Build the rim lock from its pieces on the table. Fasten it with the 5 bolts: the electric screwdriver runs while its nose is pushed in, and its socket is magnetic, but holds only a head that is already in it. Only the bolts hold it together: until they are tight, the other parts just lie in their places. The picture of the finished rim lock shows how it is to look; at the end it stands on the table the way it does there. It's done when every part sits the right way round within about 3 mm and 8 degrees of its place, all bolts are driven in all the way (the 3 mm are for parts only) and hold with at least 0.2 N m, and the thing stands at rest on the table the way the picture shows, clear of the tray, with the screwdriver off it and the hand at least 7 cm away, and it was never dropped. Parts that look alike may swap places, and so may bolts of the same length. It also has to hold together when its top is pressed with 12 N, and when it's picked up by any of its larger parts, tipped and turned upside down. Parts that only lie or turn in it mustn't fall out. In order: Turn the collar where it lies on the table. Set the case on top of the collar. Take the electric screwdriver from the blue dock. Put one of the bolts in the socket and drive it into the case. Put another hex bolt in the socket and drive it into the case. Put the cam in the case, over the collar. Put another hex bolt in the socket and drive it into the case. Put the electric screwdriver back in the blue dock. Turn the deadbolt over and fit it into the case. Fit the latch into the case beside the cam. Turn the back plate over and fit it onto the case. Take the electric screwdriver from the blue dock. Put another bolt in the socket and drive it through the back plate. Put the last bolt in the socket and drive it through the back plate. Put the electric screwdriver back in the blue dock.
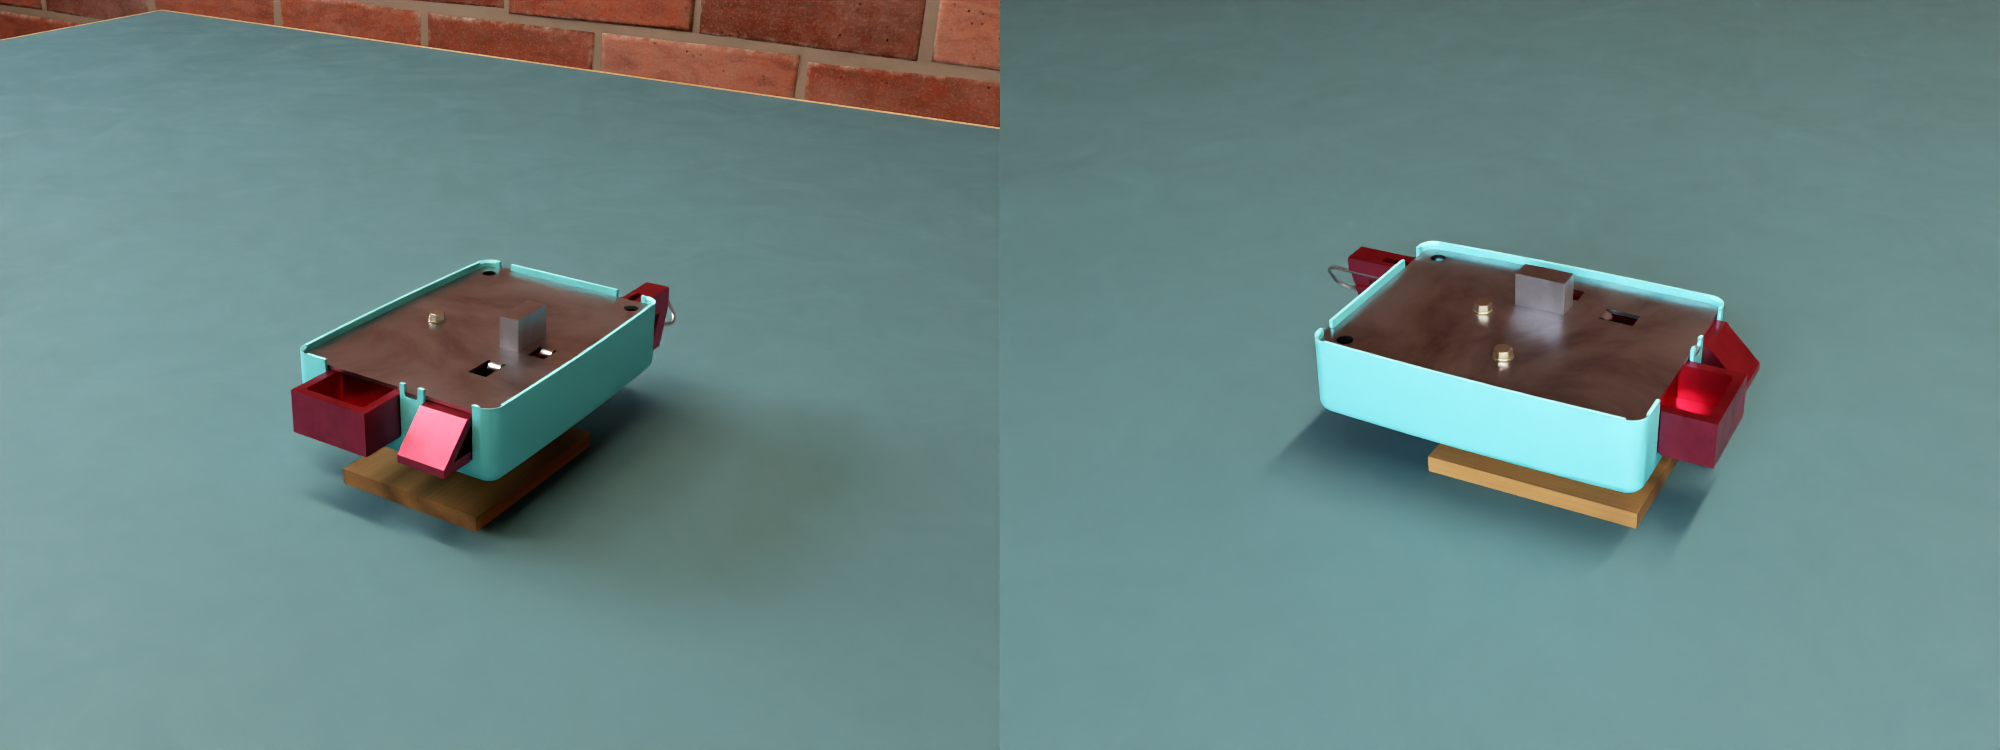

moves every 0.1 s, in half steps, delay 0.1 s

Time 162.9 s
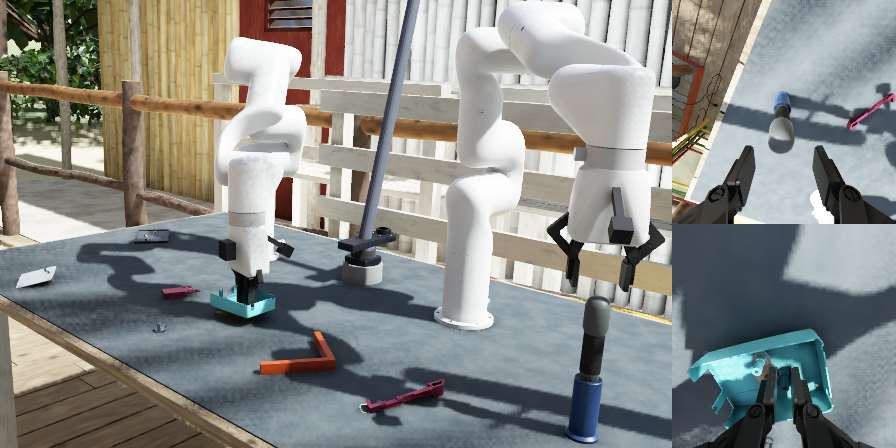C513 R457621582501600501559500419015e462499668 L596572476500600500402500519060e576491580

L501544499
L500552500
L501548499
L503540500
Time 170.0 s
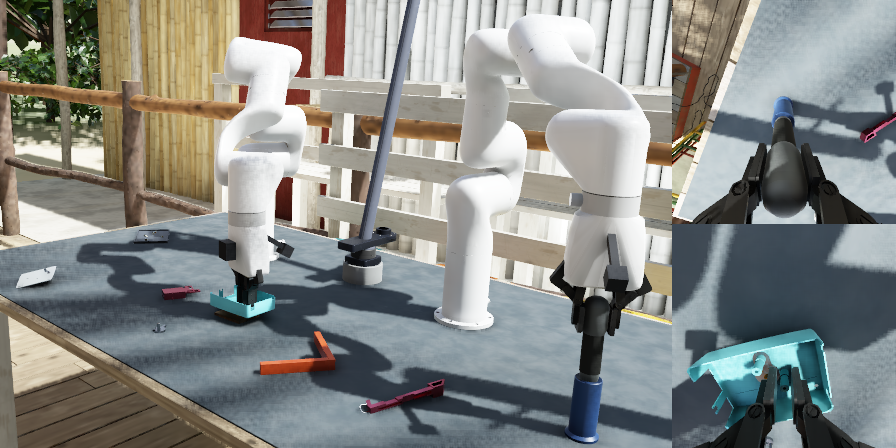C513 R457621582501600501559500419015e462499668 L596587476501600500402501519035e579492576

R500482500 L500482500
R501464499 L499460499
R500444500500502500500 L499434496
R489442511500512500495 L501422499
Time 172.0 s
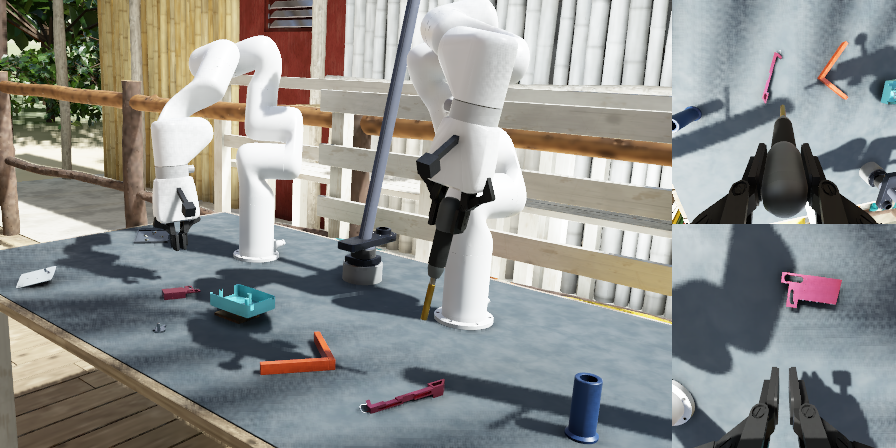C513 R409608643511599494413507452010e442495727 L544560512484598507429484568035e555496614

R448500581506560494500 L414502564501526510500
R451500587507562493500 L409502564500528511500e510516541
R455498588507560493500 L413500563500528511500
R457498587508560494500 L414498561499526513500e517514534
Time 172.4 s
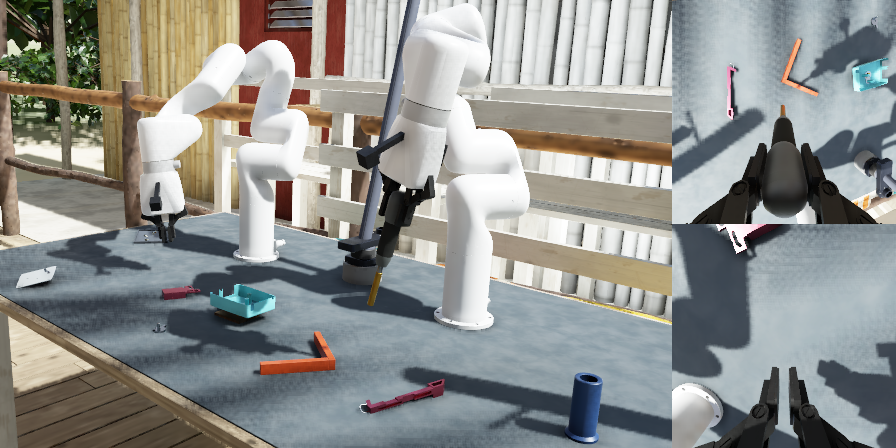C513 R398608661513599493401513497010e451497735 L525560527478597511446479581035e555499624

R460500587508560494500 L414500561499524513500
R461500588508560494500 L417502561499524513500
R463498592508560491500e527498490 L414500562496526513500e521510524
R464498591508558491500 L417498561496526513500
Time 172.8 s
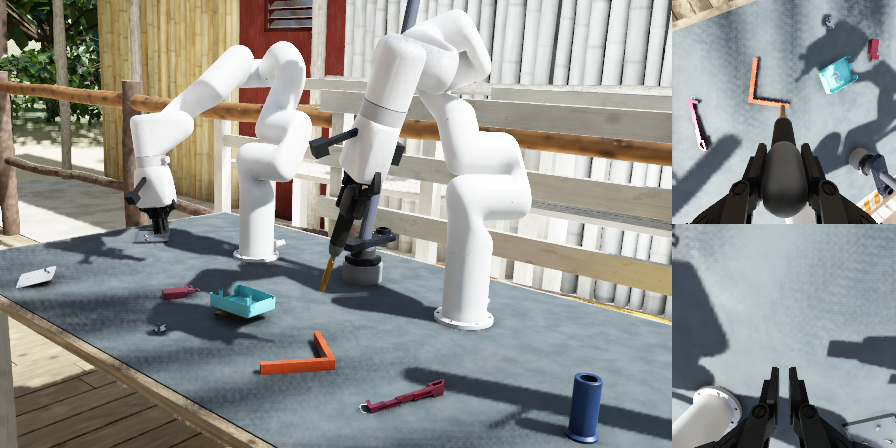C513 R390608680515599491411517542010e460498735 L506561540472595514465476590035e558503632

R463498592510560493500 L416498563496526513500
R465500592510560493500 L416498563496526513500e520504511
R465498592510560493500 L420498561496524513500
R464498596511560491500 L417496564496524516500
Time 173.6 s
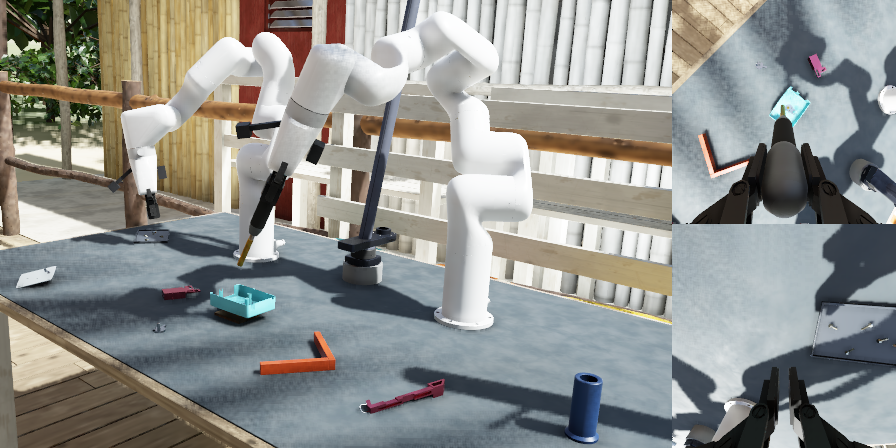C513 R374607721519598489482514597010e454493721 L469561568462590521507480598035e565503634

R470520579510560490500 L424502557496522513500e497488480
R469532565511556491500 L437500547497518511500
R472546551513552493500 L454498533497514509500
R482556541510546493500 L469498520499508507500
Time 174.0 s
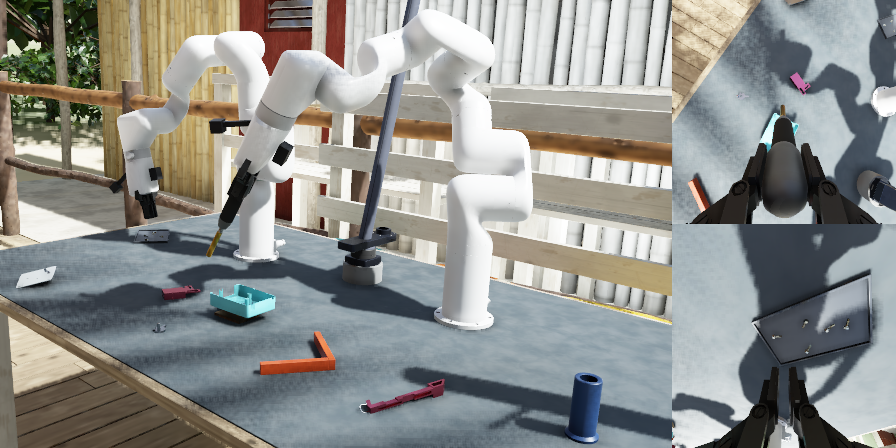C513 R367613737520597488527506596010e433492704 L453562580458587525523484596035e564501630

R489552523506532494500 L486498506
R494532514504520499500 L497498500501500501500
R497514503503508500500
hold
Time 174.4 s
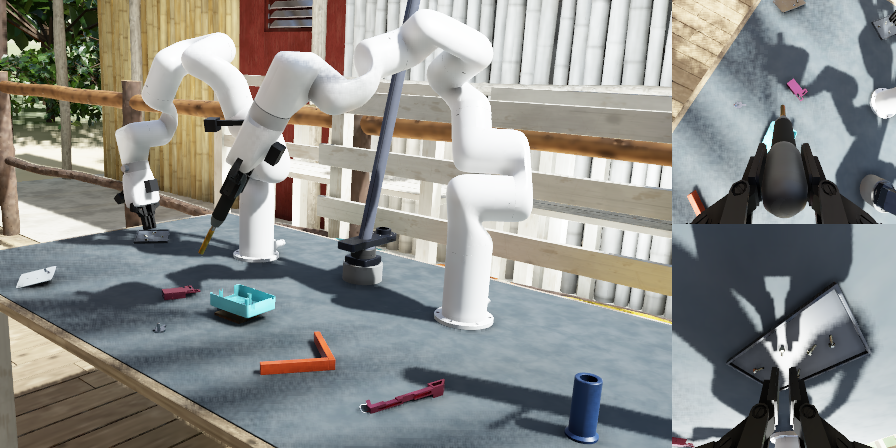C513 R365622742521597488548501588010e415499693 L450562582457587526526484595035e563500629

R500500500500500500500
hold
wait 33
R499508499
R499516496
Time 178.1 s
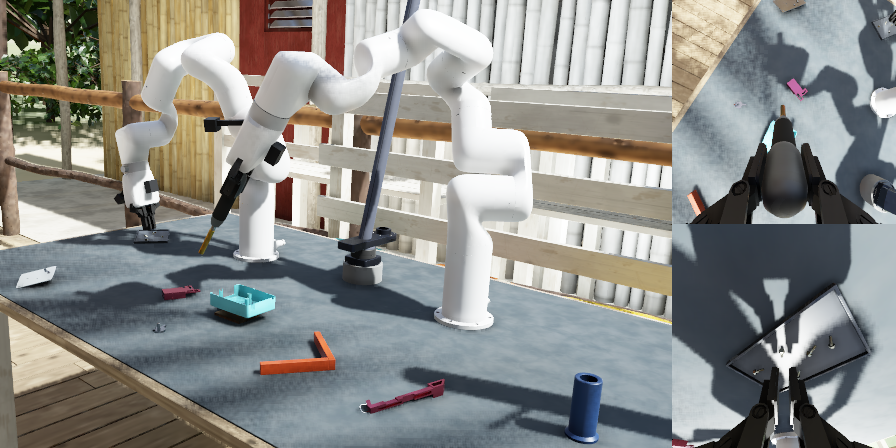C513 R365622742521597488548501588010e415499693 L450562582457587526526484595035e563500629

R499520496
R500520497
R501514499
R501508499
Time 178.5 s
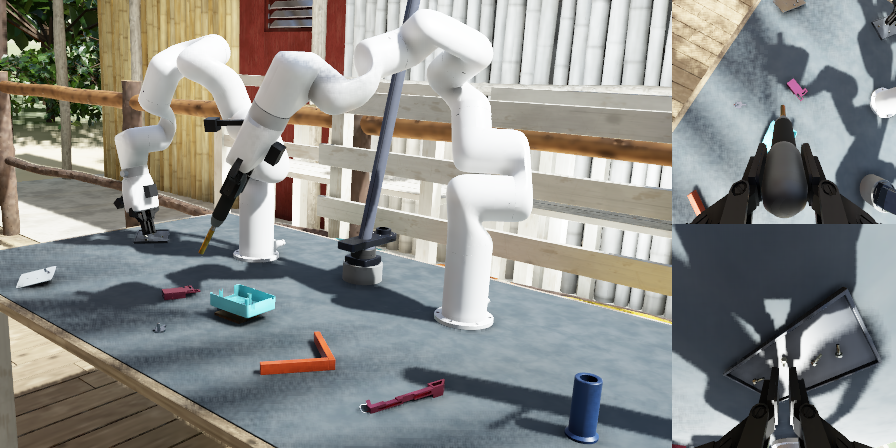C513 R365626741522597488548501588010e412501692 L450562582457587526526484595035e563500629

R500504500
R500504500
hold
hold
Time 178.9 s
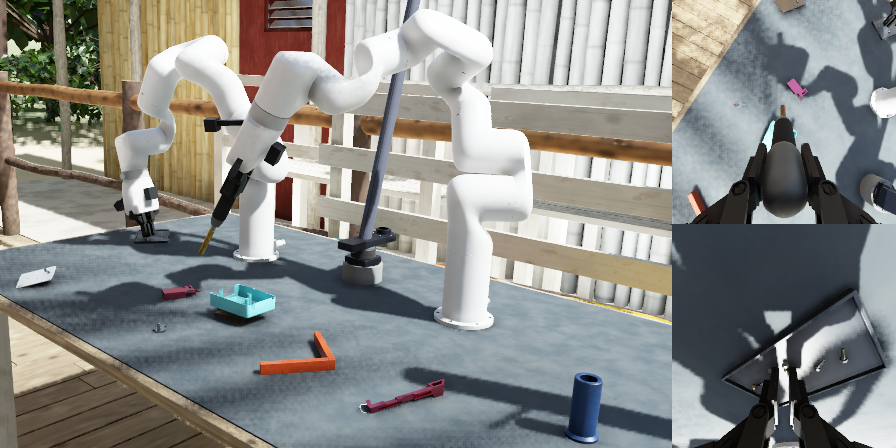C513 R365627741521597488548501588010e411501692 L450562582457587526526484595035e563500629

hold
hold
hold
hold
hold
R500502500
hold
R500500500
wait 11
R500500500500500500495
R501500499500500500495
R501500499500500500495
R500500500500500500494
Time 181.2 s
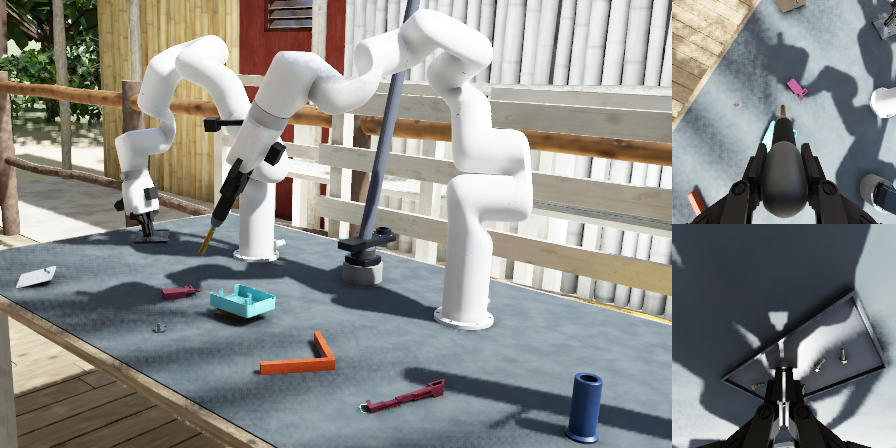C513 R365627741521597488548501588002e412501692 L450562582457587526526484595035e563500629

hold
hold
hold
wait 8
R500494500
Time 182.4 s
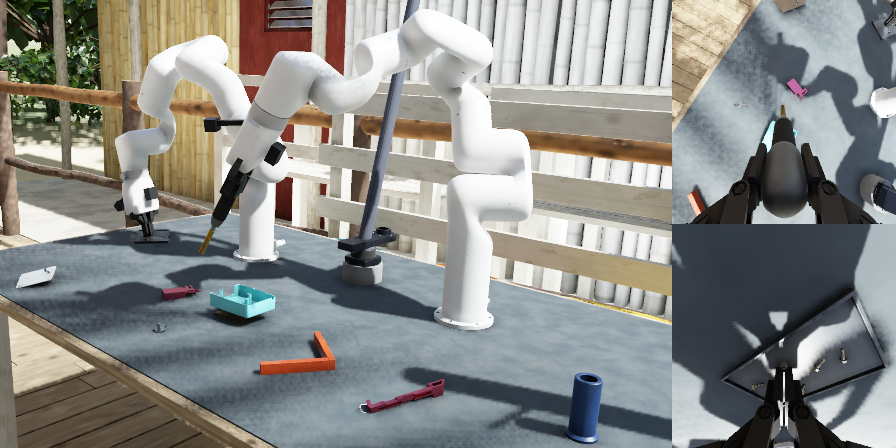C513 R365627741521597488548501588002e411501692 L450562582457587526526484595035e563500629

R500482500
R500464497499496501500
R503450489496486501500
R510438476492472500500
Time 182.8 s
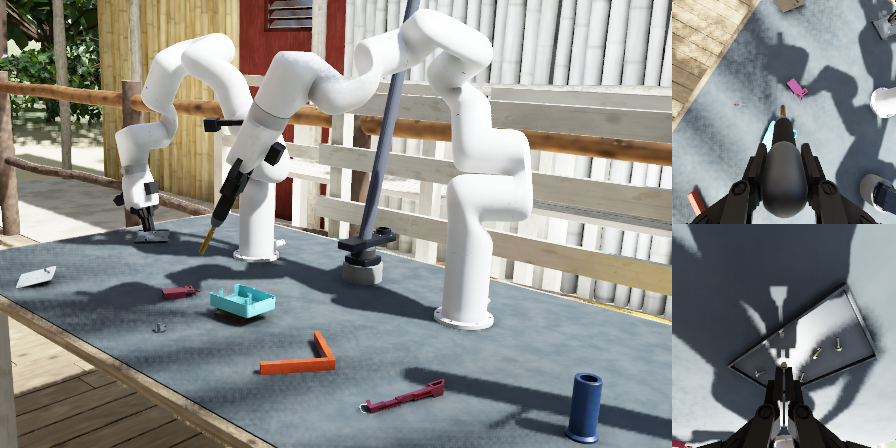C513 R365621741521597487546502589002e415499693 L450562582457587526526484595035e563500629

R519432455486456500500
R526440436482448502500
R535466419480444503500
R543486405480442503500
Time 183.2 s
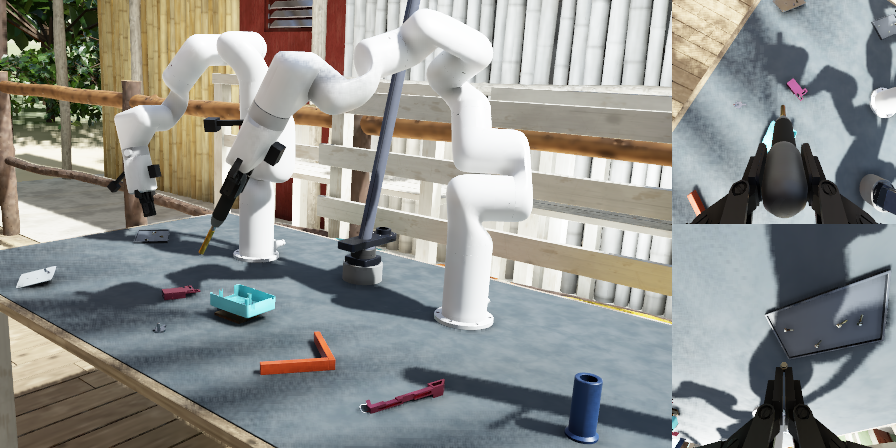C513 R369608730523596484514513598002e435491705 L450562582457587526526484595035e563500629

R546496396480442503500
R544494398479444504500
R546496396479444504500
R542496401477444506500
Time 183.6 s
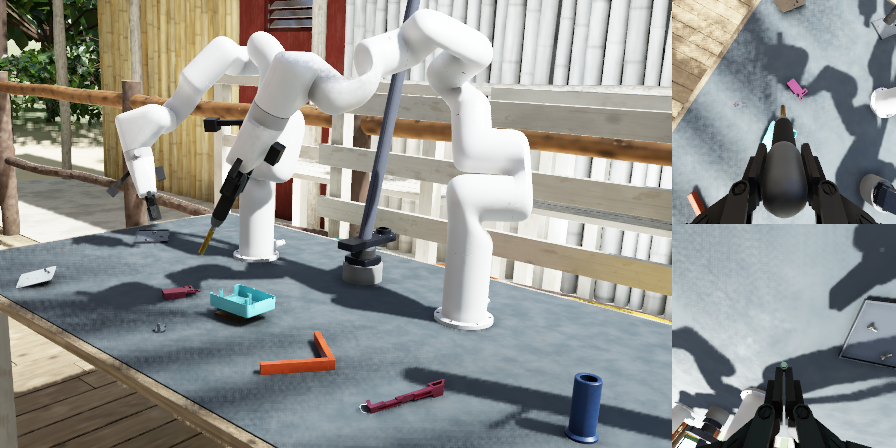C513 R380607707528594481470527592002e451492720 L450562582457587526526484595035e563500629

R542498403477446506500
R540500402477446506500
R540502399477446506500e489510528
R540502396475446506500
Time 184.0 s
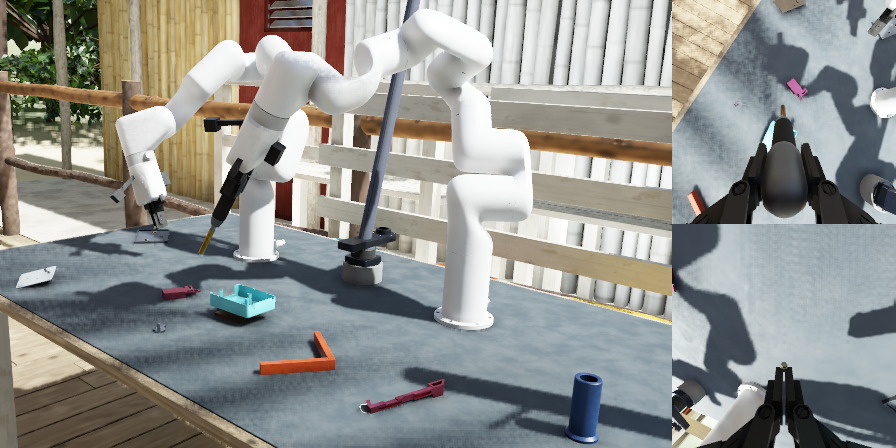C513 R388607686532592479435538566002e455495728 L450562582457587526526484595035e563500629

R540502402473448507500
R542500403473448507500
R542500401473448507500
R540500399472448509500
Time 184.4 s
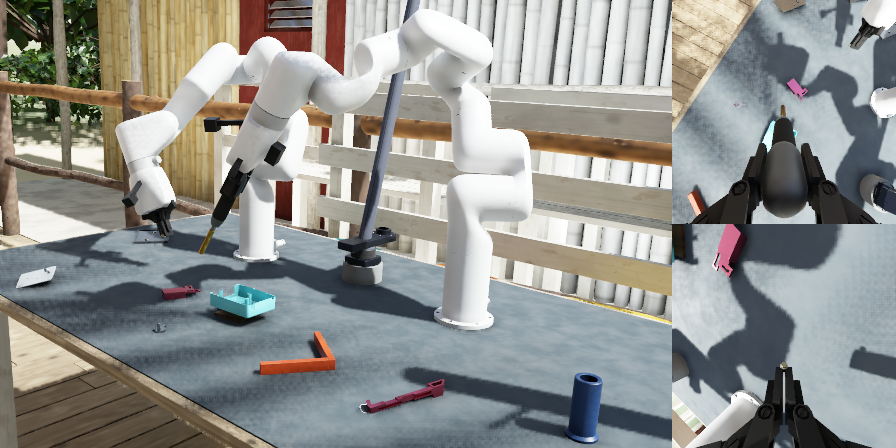C513 R398607664537590476413543526002e450496731 L450562582457587526526484595035e563500629

R540502402473448510500
R542502401473448510500e448498479
R540502399472450509500
R539500398470452510500
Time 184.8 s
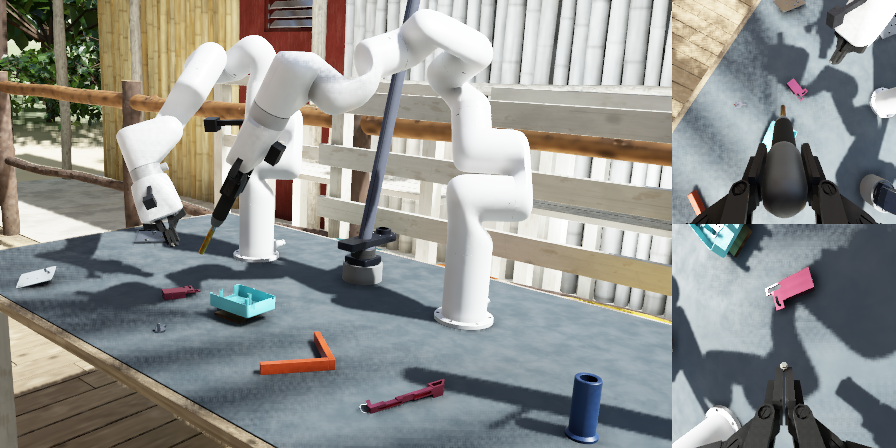C513 R407607642541588475409537481002e439495728 L450562582457587526526484595035e563500629

R539500398469452512500
R539500398469450512500
R539502398469450512500
R539502398469452512500e480498418
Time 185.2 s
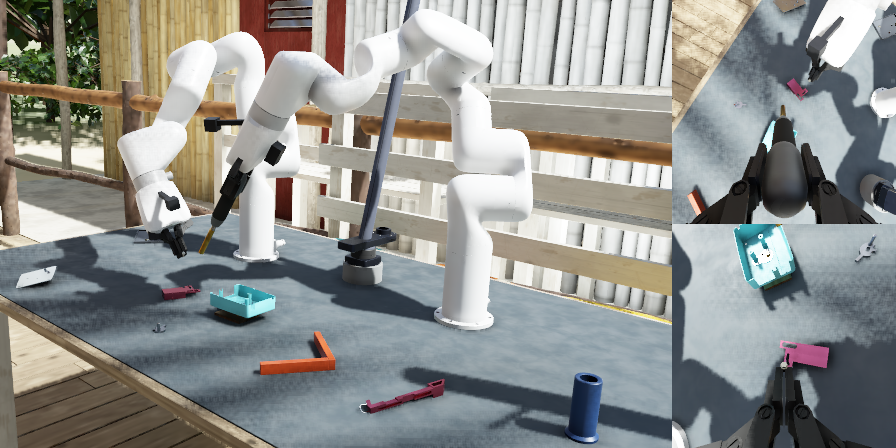C513 R417608617546584472425520437002e429493710 L450562582457587526526484595035e563500629

R533500404472456512500
R525500418476464510500
R516500440482474507500
R510500465489484506500
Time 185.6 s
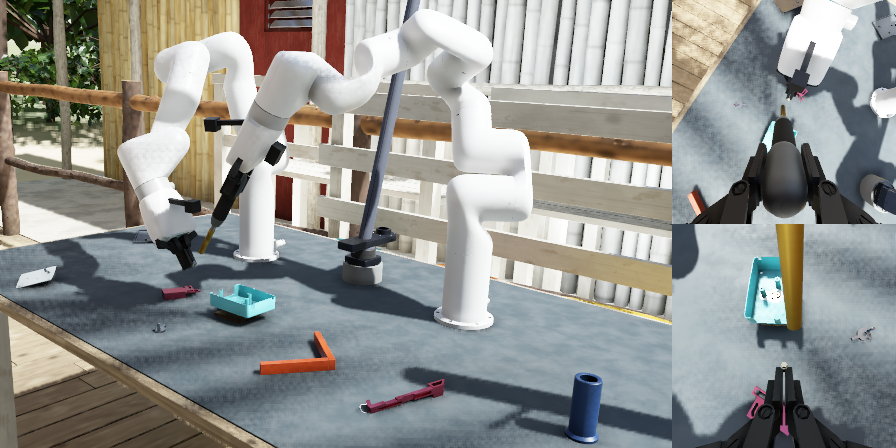C513 R424608601549582472445504417002e424494699 L450562582457587526526484595035e563500629

R501498482494494503500
hold
hold
hold
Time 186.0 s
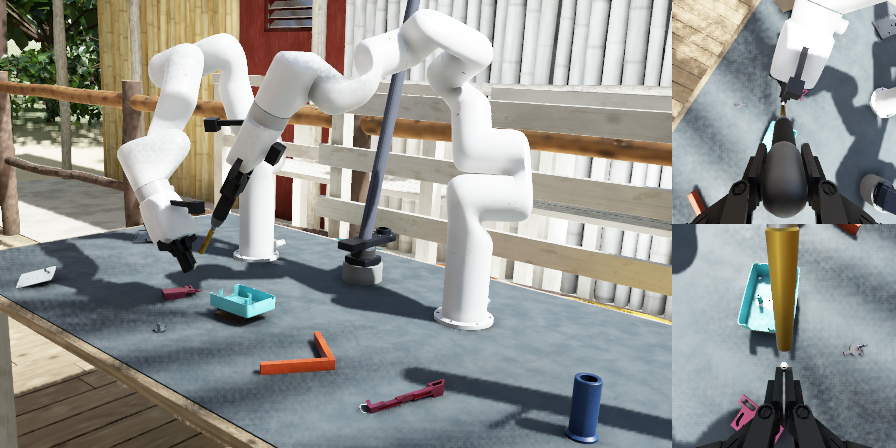C513 R425608598549582471449500414002e420496697 L450562581457587526526484595035e563500629

hold
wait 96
L497504503
L493512504
L490524507
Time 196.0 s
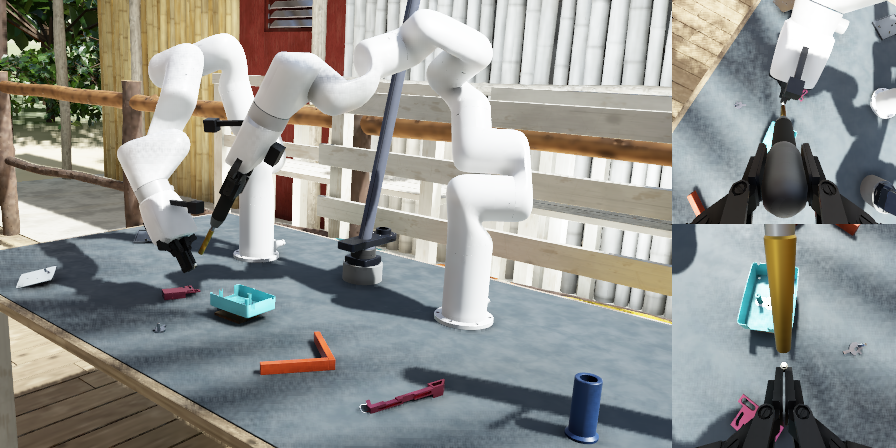C513 R425608598549582471448500414002e420496697 L450563582457587526526484595035e563500629

L487528507
L489524506
L492514503
L496506501
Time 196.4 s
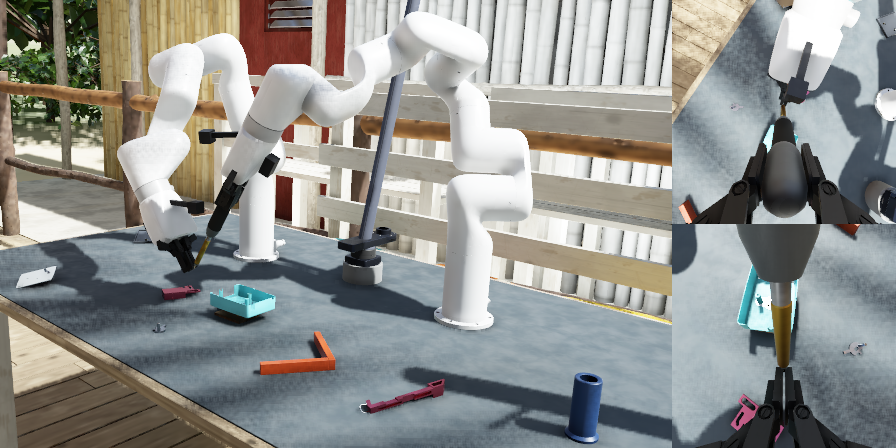C513 R425608598549582471449500414002e420496697 L447568583457587526526484595035e561500628

L499502501
hold
hold
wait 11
L499500501496508504500
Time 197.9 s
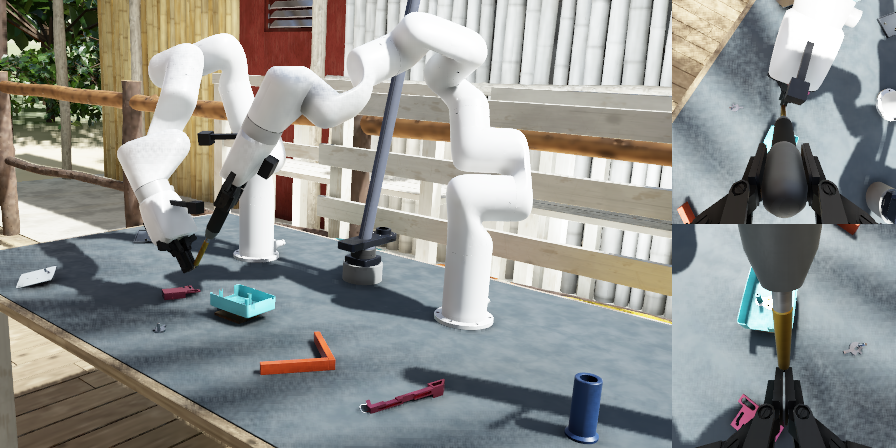C513 R425608598549582471448500414002e420496697 L447569583457587526526484595035e560500628

L499502501490520507500
L497502500485532510500
L499502499480540511500
L499500501479542513500
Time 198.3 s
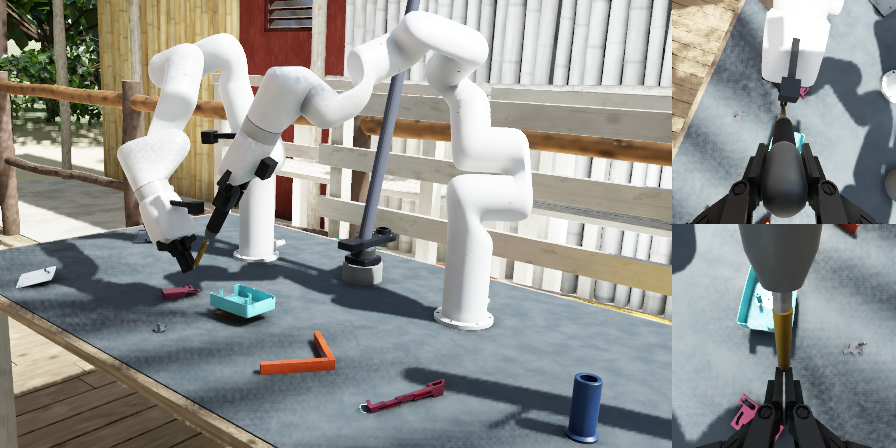C513 R425608598549582471448500414002e420496697 L447569583458587526543494590035e561499626

L499500501479540513500
L500498500487526507500
hold
hold
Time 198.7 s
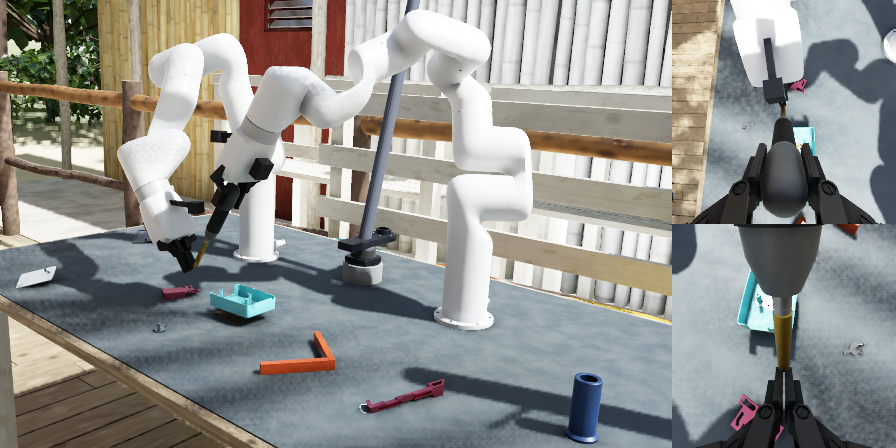C513 R425608598549582471449500414001e420496697 L446569584458587526564508577035e562498624

hold
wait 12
L499500501
hold
hold
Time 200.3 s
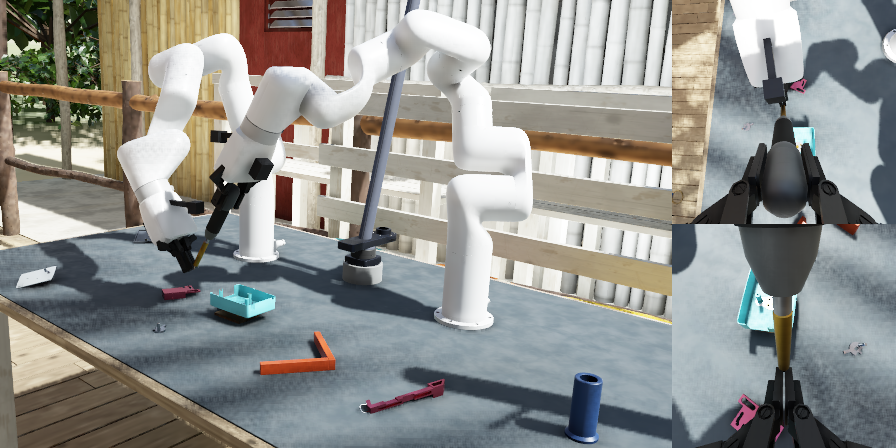C513 R425608598549582471448500414001e420496697 L446569584458587526563508577035e561498624

R500500500499500501514
R500500500500500500506
hold
hold
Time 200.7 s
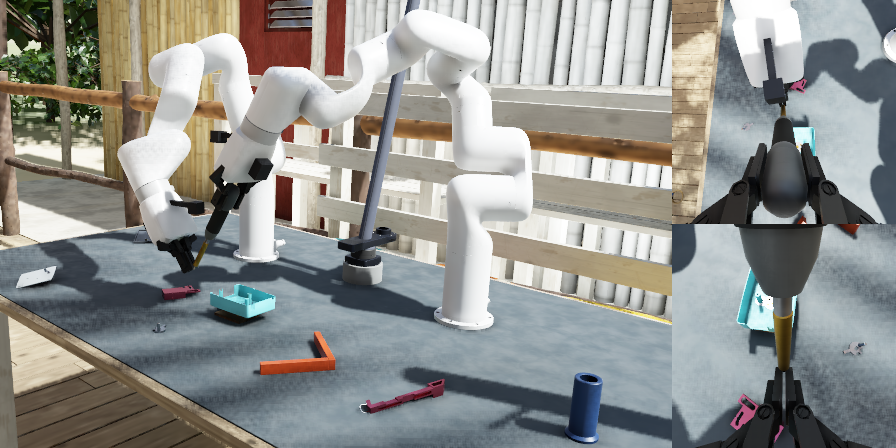C513 R425608598549582471448500414008e420496697 L446569584458587526563508577035e561498624

hold
hold
hold
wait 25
R493496504 L506488497
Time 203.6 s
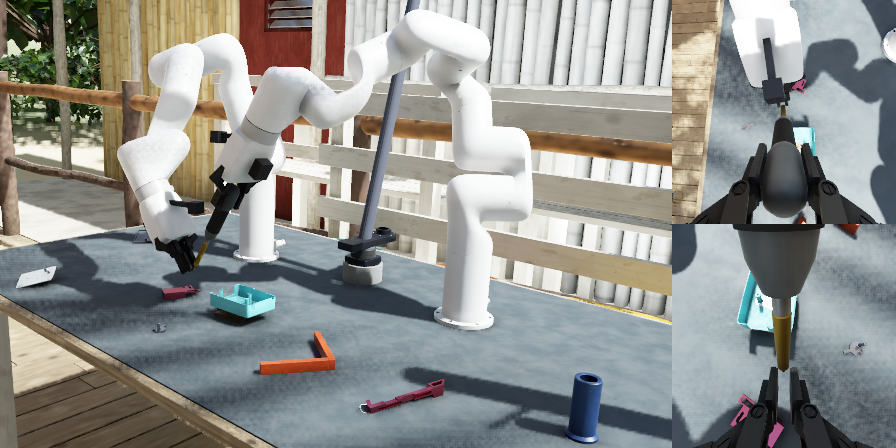C513 R425608598549582471448500414012e420496697 L446569584458587526563508577035e561498624

R486490509500500500540 L511478494
R494494509494502494540 L513476493496508501500
R514506506487506485540 L513484496490518499500
R537522503483510475540 L510492499484528496500
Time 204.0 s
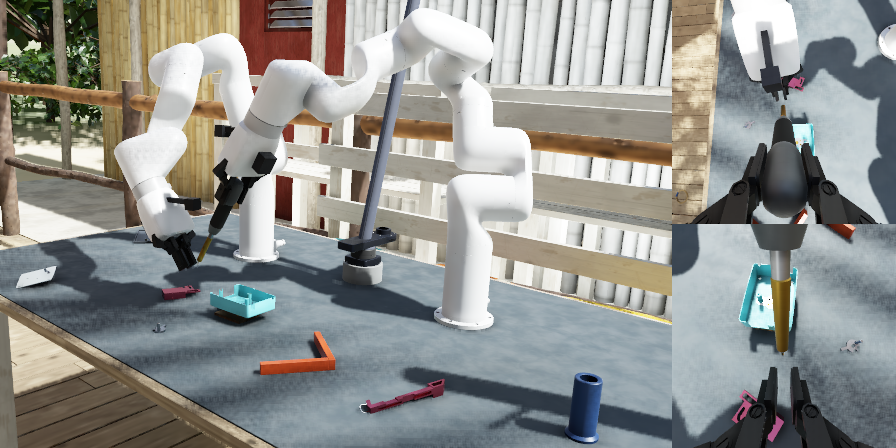C513 R424607599551580468448499415017e420496699 L449566583459588526567510574035e563498625

R554530494477512469540 L509500503480538495500e497494483
R561534492476512468540 L510508504476546493500
R555532492479512470540 L510508504475548495500
R545526494483510478540 L510508504476550493500
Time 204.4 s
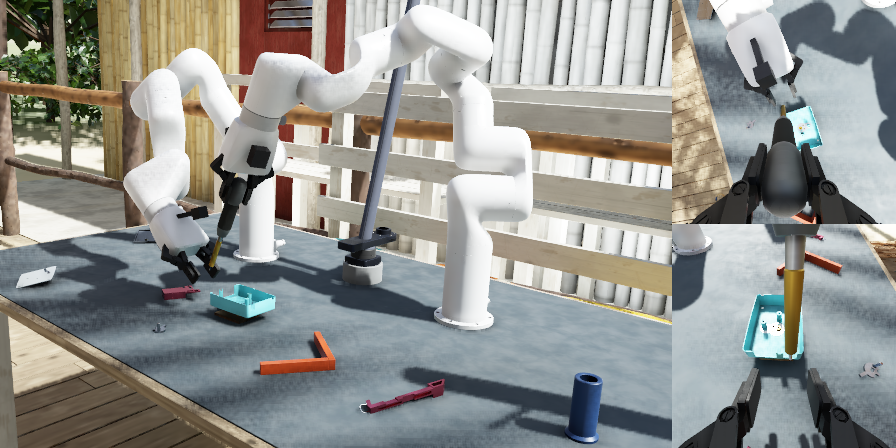C513 R435613598564560451440499420053e401508706 L451566584471593521586516548035e562497623

R531518497489508483500 L510508504477550492500
R517510500493504490500 L511508506479550490500
L510508507480552489500
L510508504482552487500
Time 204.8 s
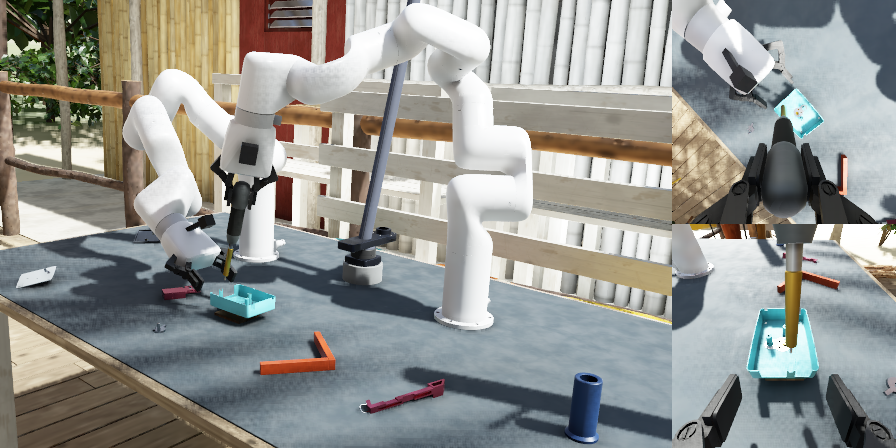C513 R441617598567549444437499423089e388524710 L453569585486598512599514504035e560496620

R499500499 L510508504484552487500
L507506504486548489500
L506504503486544489500
R500500500 L506504503490534490500
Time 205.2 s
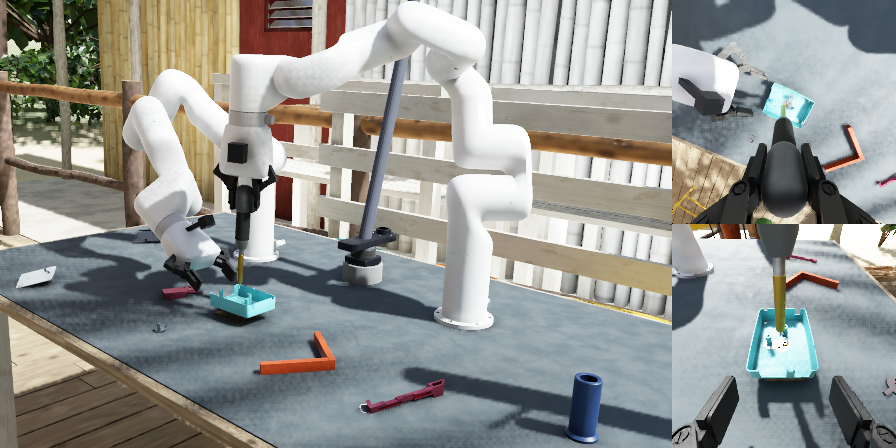C513 R441617597567549444437499423089e388524709 L455571586497600504595504470035e559495616

L504502501494522494500
L503500500497512497500
L500498503
hold
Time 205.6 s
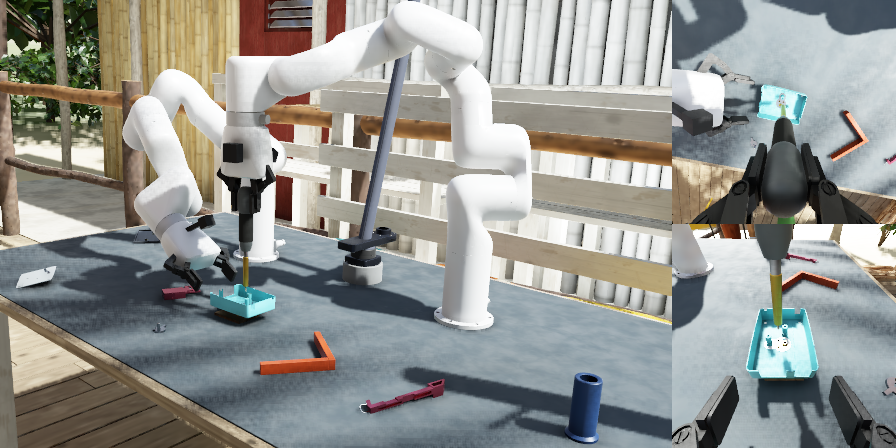C513 R441617597567549444437499423089e388524709 L456571587501600500590499456035e558495615

hold
hold
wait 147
R504504496 L500502500
R514510489 L500510500
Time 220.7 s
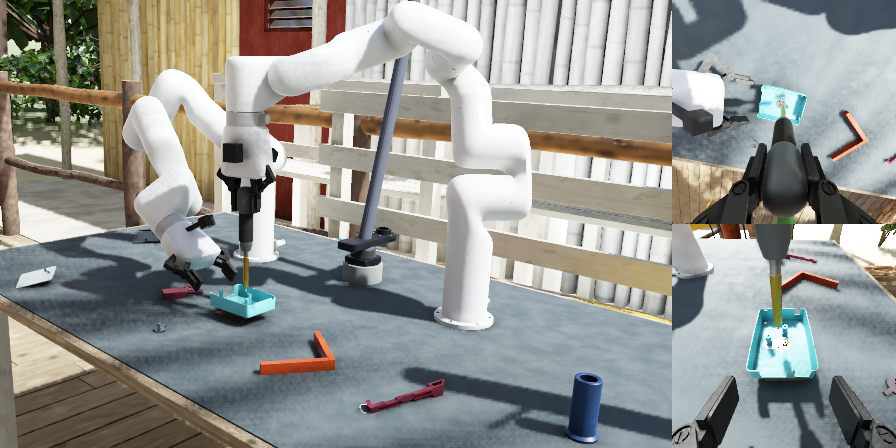C513 R441617597567549444437499423089e388524709 L456571587501600500590499456035e558495615

R522514483 L501518499
R528520477 L503520497501500501500
R530522476 L503522497
R527520481500498500500 L499518499
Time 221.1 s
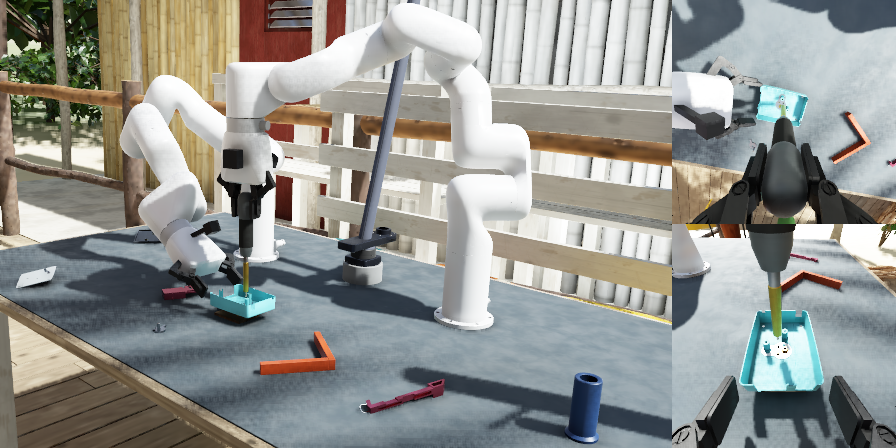C513 R445620594567549444437499423089e384529704 L456575586501600501590499456035e558495615

R517512486 L499514501
hold
hold
hold
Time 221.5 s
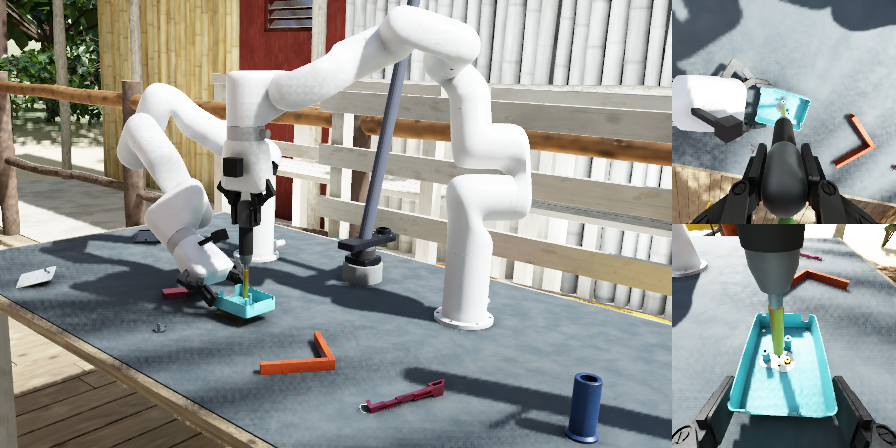C513 R449623591568549445438499422089e382533699 L456578586501600501590500456035e557495614

R501500501500500500485
hold
L500498500
hold
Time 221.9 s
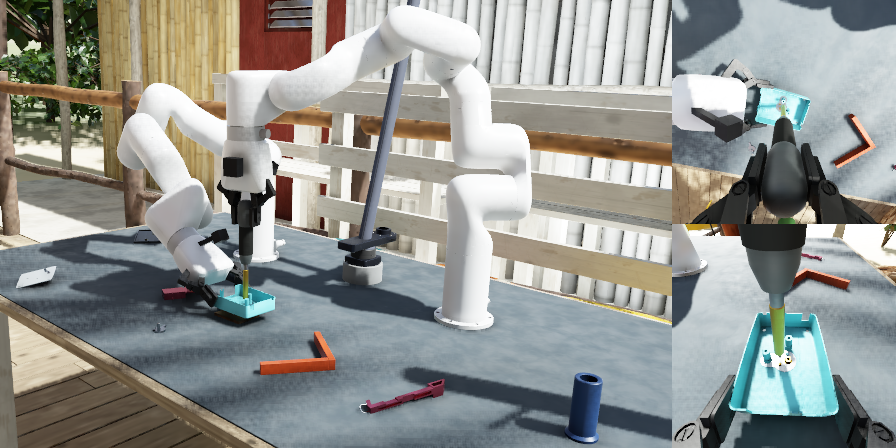C513 R449623591568549445437499422086e382533699 L456578586501600501590500456035e557495614

hold
hold
hold
hold
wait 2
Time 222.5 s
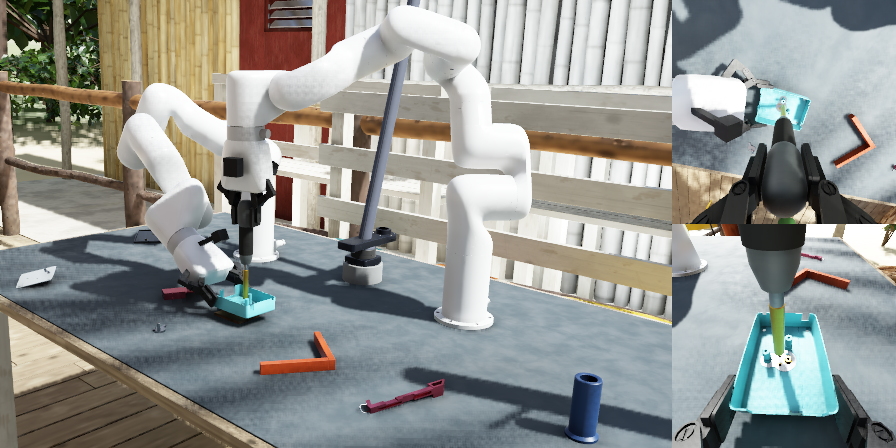C513 R449623591568549445438499422085e382533699 L456578586501600501590500456035e557495614

hold
hold
hold
hold
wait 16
